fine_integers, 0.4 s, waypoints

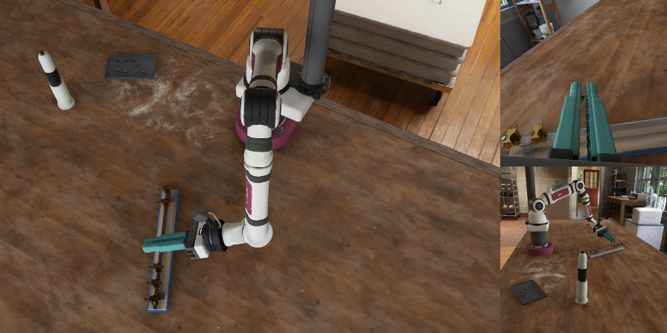R 473 -40 840, 47 -84 -28, -88 -40 -26, 6. Camera 763 382 1848, -48 -27 -84, -49 87 -1
47336,-4017,83977,17285,-13626,15193,556

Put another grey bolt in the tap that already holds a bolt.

54445,2482,82203,20276,-7342,16456,661
